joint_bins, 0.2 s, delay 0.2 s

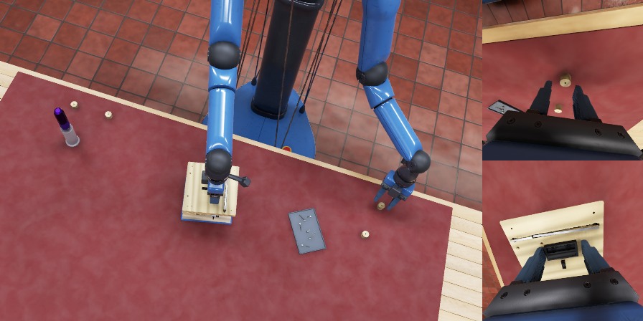R joints -16 35 48 0 -84 93, 610 -66 136, -1 0 -100, 97 23 0, 70. L joints 48 12 66 19 -71 -70, 430 496 47, 32 -11 -94, 29 96 -1, 42. Torso joints 802. Base. Camera 1170 51 1660, -41 -4 -91, -29 95 9

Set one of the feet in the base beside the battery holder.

135 116 159 128 109 121 189 128 132 113 129 138 124 114 128 128 128 128
